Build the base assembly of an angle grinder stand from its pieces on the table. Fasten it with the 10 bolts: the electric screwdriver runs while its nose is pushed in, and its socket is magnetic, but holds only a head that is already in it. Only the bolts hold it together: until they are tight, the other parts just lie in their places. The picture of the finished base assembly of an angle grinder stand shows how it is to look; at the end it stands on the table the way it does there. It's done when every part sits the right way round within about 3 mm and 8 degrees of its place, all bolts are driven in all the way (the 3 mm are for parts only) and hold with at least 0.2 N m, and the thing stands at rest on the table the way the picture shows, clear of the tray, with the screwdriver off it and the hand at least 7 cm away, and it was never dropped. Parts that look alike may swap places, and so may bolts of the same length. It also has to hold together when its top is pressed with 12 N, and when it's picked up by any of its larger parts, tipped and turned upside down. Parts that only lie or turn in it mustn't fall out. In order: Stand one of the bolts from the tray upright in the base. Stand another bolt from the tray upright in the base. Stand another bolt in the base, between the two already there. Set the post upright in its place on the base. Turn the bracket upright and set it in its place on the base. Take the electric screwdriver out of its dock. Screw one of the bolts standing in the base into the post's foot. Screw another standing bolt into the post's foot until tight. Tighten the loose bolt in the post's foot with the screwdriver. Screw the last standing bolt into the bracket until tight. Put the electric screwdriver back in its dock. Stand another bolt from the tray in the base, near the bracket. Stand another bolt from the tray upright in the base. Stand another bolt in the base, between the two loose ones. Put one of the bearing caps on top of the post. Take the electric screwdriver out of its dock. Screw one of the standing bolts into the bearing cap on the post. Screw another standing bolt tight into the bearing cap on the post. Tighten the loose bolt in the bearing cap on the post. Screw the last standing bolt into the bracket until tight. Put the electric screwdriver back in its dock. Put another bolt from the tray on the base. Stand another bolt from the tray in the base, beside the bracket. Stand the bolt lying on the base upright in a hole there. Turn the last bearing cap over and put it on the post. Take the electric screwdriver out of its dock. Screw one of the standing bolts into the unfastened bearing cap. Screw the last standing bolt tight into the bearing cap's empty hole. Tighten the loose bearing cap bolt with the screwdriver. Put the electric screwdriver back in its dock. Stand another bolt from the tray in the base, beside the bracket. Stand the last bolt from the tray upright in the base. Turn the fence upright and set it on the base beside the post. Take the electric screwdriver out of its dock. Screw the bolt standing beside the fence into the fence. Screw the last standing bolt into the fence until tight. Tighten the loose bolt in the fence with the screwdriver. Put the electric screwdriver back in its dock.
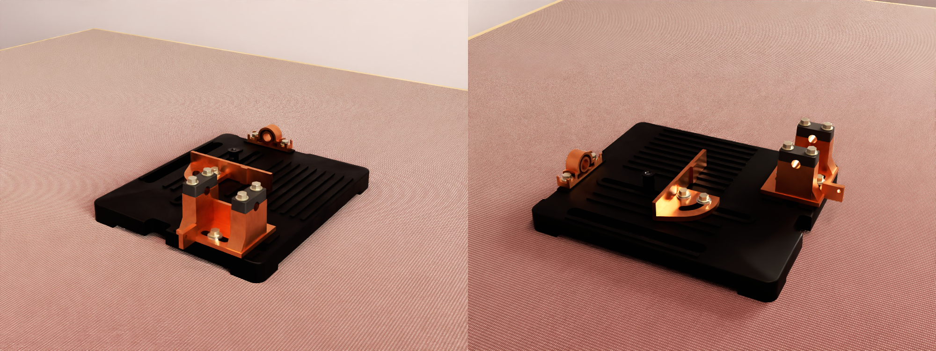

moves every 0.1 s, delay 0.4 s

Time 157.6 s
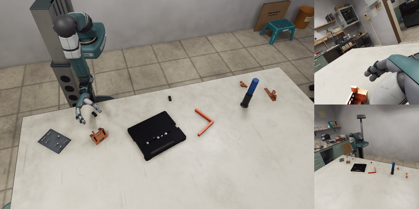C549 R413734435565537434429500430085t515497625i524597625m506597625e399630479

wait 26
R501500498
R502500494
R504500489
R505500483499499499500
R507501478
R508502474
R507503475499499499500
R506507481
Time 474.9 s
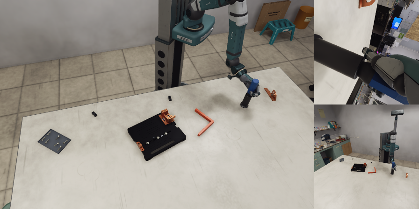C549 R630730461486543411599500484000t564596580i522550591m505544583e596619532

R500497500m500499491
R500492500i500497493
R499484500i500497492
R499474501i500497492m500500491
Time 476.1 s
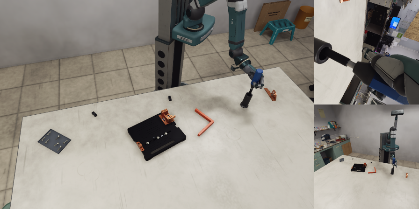C549 R630708461486543411599499484000t565596579i521544588m505538580e589604544

R500496500
Rm500501490
Ri500498491m500501490
hold
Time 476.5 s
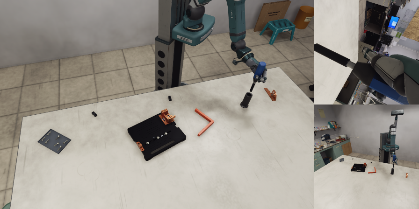C549 R630701461486544411599500484000t565596579i521543588m505537579e585599549

Ri500498491m500501490
hold
hold
Ri501498491m500501490
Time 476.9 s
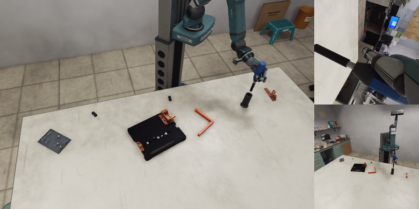C549 R630701461486544411599499484000t565596579i521542587m505536578e585599549

hold
hold
Ri500498490m500501490
hold
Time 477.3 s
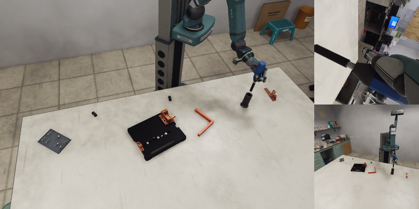C549 R630701461486544411599499484000t565596579i521541587m505535578e585599549

hold
Rm500502489
Ri500498490
hold
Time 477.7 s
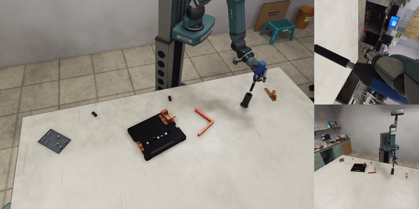C549 R630701461486544411599499484000t565596579i521540586m505535577e585599549

hold
Rm500502489
hold
hold
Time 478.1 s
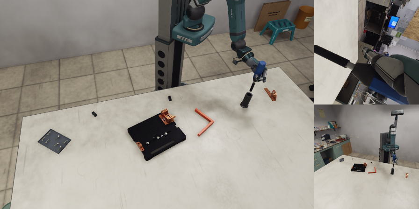C549 R630701461486544411599499484000t565596579i521539586m505534577e585599549

hold
Ri501498490
hold
hold
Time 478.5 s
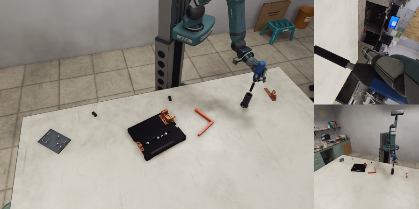C549 R630701461486544411599499484000t565596579i521539586m505533576e585599549

Ri500499489m500502489
hold
hold
hold
hold
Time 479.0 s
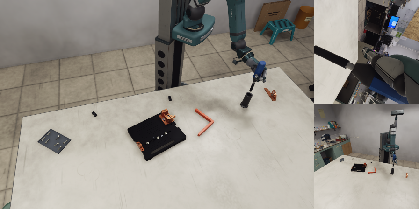C549 R630701461486544411599499484000t565596579i521538586m505533576e585599549

Ri501499489
hold
hold
hold
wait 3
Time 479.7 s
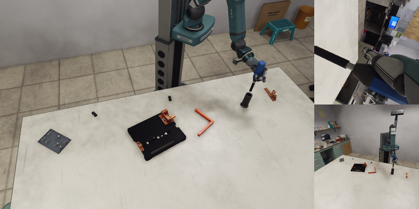C549 R630701461486544411599499484000t565596579i521538585m505533575e585599549

hold
R500499500
R496499496501501500500
R491499491501502500500
R484500482501504500500
R477500475500506500500
R471500471500507500500
R469500471500508500500
R467499472501508500500
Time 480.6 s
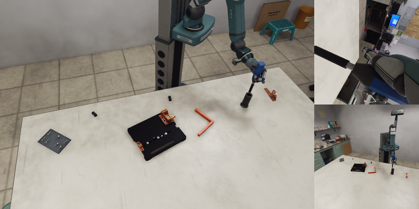C549 R627701457483544412598500481000t565596579i521538585m505532575e584600548

R466499473501508500500
R464500475500508501500
R463500476500508501500
R462500477500508500500
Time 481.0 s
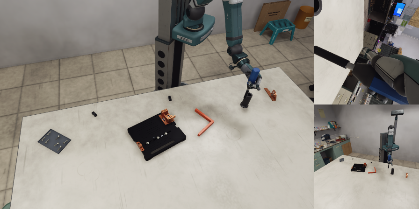C549 R612702444472544414595500469000t565596579i521538585m505532575e581602543

R462500478500508500500
R462500478500508500500
R461499479501508500500m500503489
R459499480501508500500
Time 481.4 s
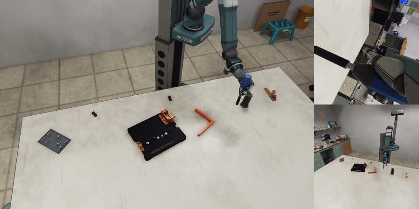C549 R599702435464543417592500460000t565596579i521538585m505532575e576604538

R458499480500508501500
R456500481500508501500
R454501483500508500500
R453500485500508500500
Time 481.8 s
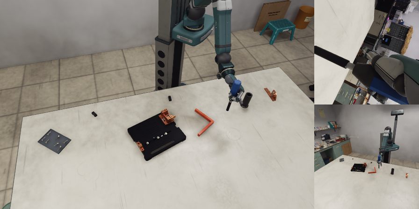C549 R583702426455543422587501451000t565596579i521537585m505532575e571607534

R453500486500508500500
R452500487501508500500
R452499488501508500500i500499489
R452498490500508501500
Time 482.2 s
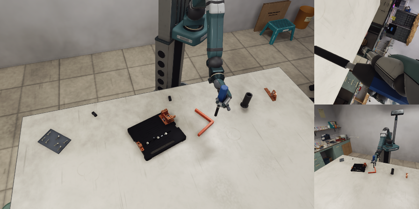C549 R564703419446542427581501441000t565596579i521537585m505532575e564609530

R451498491500508501500
R450498493500508500500m500503489
R450499495501508500500
R449500497501508500500
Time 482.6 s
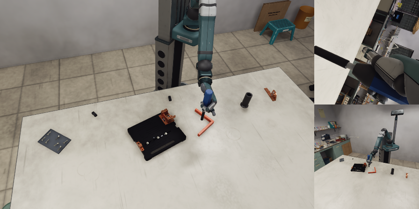C549 R544703414438542433574502433000t565596579i521537585m505532575e557612527

R449500497500508500500
R450501498500508500500
R453502500500507500500
R463508501501506500500
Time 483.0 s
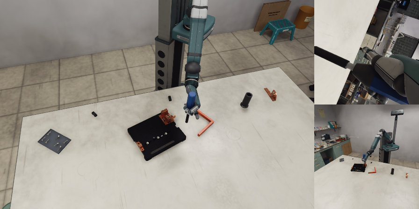C549 R521703411430542442565502424000t565596579i521537585m505532575e550615526

R475515501500504500500m500503489
R488523500
R496528501
R501529501
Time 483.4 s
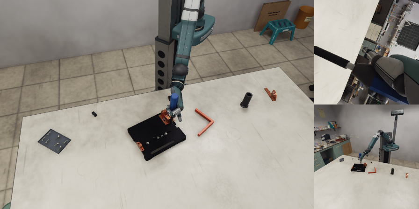C549 R504705411425541448558503419000t565596579i521537584m505532575e542619524

R502527500
R502521500
R501514500
R501506500
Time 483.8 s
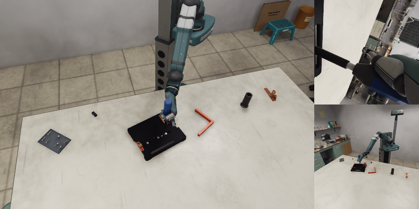C549 R501716411424541449557502418000t565596579i521537584m505532574e540626520

hold
hold
hold
hold
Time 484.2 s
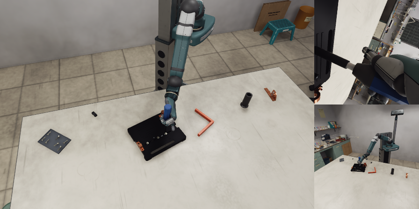C549 R501722411424541449557502418000t565596579i521537584m505532574e539631518

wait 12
Ri501499489
hold
hold
hold
hold
hold
R501500501
R502501501
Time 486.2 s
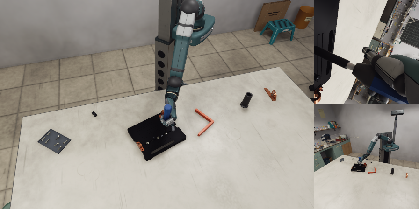C549 R501722411424541449557502418000t565596579i521536584m505532574e539631518

R503503500
R503505500
R502505500
R502504500
R501502500
R500503500
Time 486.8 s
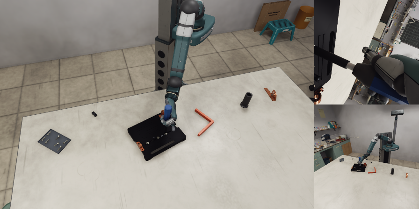C549 R502724411425541449557502418000t565596579i521536584m505532574e540632517

R499505500m501503489
R499507500
R499507500
hold
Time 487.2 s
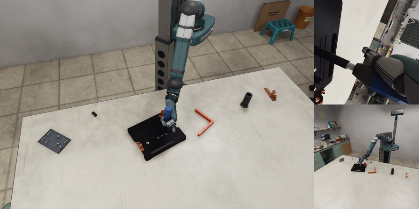C549 R502725411425541448557502418000t565596579i521536584m505532574e539633517

R499503500
R500500501
R500500501
R500500501
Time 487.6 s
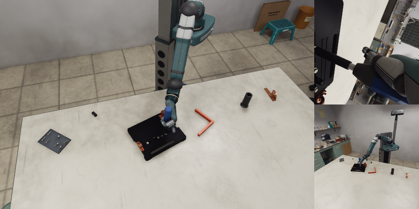C549 R502727411425542449557502418000t565596579i521536584m505531574e539634516

R499501501500500500500
hold
hold
R500501500
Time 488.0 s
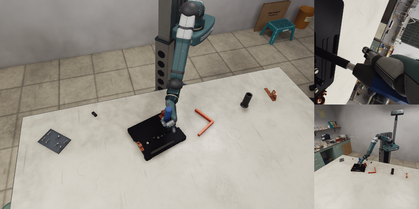C549 R502726411425542449557502418000t565596579i521536584m505531574e539633516

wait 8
R500497500
R500493500
R500487500
R500482500
R500479499
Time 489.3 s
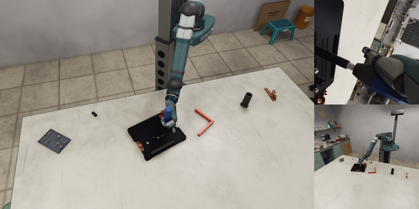C549 R502726411425542449557502418000t565596579i521536584m505531574e539633516

R500480499
R500486499
hold
R501498500
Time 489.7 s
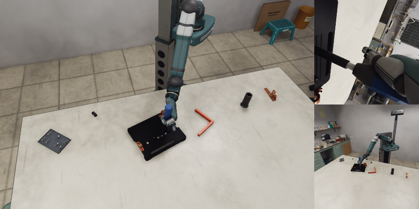C549 R502720411425541449557502418000t565596579i521536584m505531574e540629518

hold
hold
hold
hold
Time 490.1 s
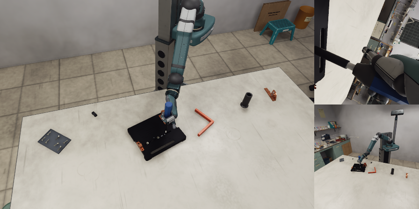C549 R502717411425541449557502418000t565596579i521536584m505531574e540627519

hold
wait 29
R500495501
R500490501
R501481501
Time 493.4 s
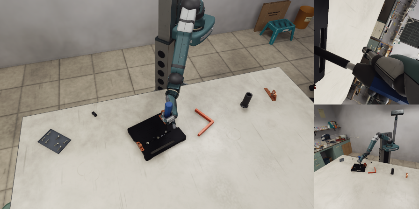C549 R502717411425541449557502418000t565596579i521536584m505531574e540627519

R501474502
R502468505
R502467509
R504475520
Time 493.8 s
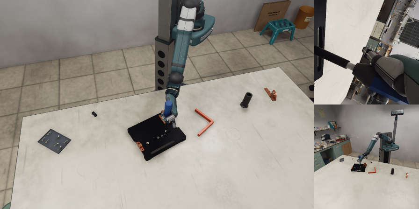C549 R502713411425541449557502418000t565596579i521536584m505531574e541625521

R505484533500501499500
R506493544
R506497548500502498500
R506504545
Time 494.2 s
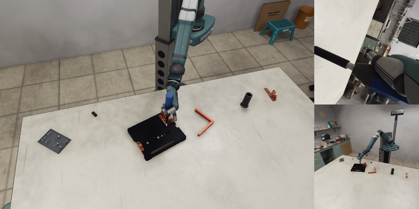C549 R503701417425541449557502418000t565596579i521536584m505531574e542615527

R505511537
R503520525501501499500
R501528514
R501531505
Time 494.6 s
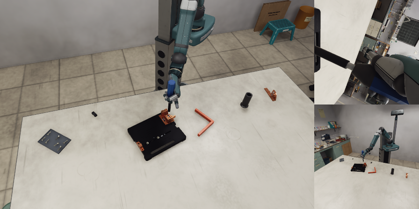C549 R507701435424542450556501417000t565596579i521536584m505531574e544606536

R501528501
R501521500
R500514501
R500507501
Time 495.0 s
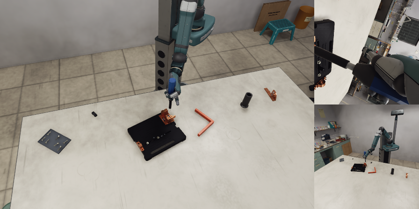C549 R507710440424543450555501417000t565596579i521536584m505531574e543609533

R501502500
hold
hold
hold
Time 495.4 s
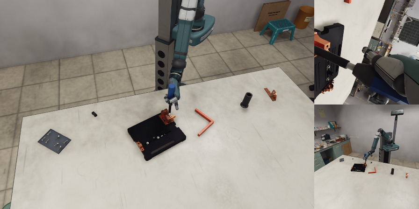C549 R507717440424542451555501416000t565596579i521536584m505531574e542613529

hold
hold
hold
hold
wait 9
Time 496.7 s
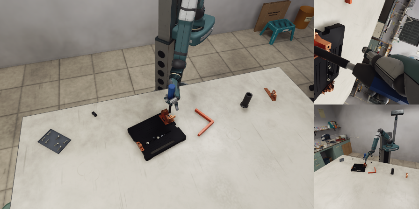C549 R507717440424543450555501417000t565596579i521536584m505531574e542613529

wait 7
R501500500
R501502500
R501503499
R501503499
R501502499
R500502500
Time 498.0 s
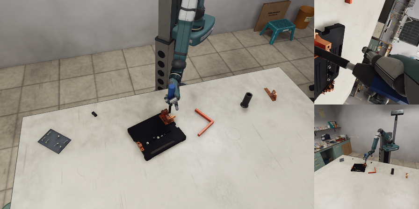C549 R507717440424543450555501417000t565596579i521536584m505531574e542614529

R500502500
R501502500
hold
R501502500
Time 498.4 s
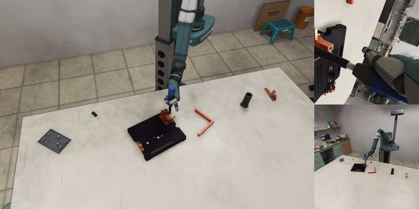C549 R507719440424543450555501417000t565596579i521536584m505531574e541615528

hold
hold
hold
hold
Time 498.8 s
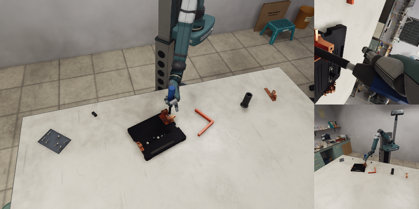C549 R507719439424543450555501417000t565596579i521536583m505531573e541615528

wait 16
R500501501
R500499500
R500498500500500500500
hold
R500500500
R500501500
R500502500
